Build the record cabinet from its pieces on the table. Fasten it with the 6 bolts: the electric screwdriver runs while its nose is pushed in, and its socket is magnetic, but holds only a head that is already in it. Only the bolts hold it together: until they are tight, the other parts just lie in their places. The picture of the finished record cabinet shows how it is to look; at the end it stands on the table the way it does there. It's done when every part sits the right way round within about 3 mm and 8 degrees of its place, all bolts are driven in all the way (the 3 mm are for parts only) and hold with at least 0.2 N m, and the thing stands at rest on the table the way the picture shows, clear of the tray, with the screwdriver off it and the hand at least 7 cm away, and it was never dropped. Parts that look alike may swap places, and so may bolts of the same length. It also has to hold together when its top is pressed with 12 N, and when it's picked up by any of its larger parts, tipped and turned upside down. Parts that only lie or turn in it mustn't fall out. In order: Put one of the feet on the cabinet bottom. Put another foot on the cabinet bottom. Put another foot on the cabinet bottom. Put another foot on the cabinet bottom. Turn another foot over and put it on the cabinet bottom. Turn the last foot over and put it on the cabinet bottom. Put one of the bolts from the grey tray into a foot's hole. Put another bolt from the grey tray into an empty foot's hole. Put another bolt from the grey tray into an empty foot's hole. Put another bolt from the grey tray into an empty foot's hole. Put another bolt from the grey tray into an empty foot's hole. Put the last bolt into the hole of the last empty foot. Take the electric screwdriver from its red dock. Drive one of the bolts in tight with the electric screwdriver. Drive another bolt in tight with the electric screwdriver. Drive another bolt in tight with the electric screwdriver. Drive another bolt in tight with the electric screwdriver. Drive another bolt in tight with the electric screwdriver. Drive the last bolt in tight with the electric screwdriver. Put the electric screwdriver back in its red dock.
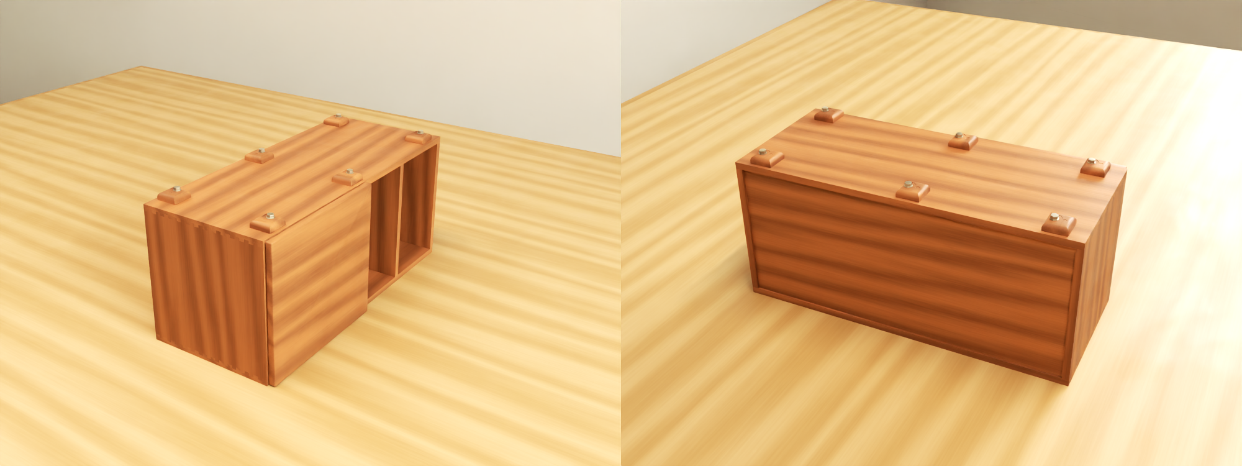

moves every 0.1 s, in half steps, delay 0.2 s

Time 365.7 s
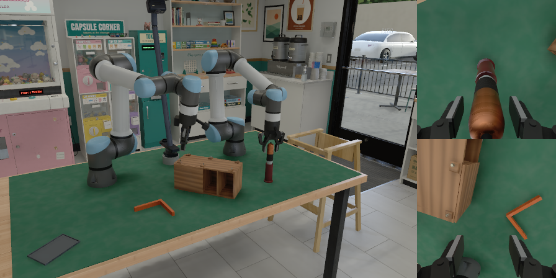C519 R472620587486598517486515402055 L579646641500600499402499480055

R438484471486564503500
R438484471488564502500
R438484471488564502500
R438486471488564502500
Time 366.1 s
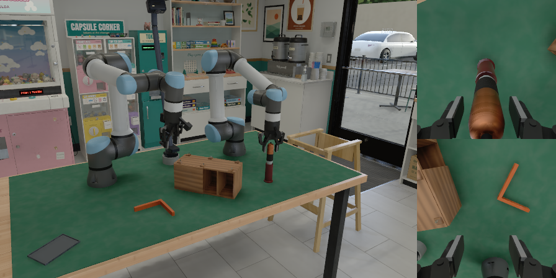C519 R459617581490599512440503420055 L579646641500600499402499480055

R439486473489564501500
R439486473488564500500
R438486471488564500500
R439488470490562499500
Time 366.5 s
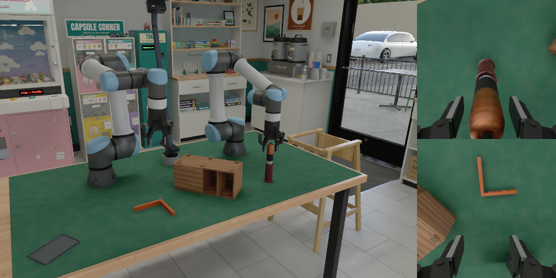C519 R445614574494600507410498457055 L579646641500600499402499480055

R443488473492558498500
R450488478495552498500
R458492483495544498500
R466494485496534500500
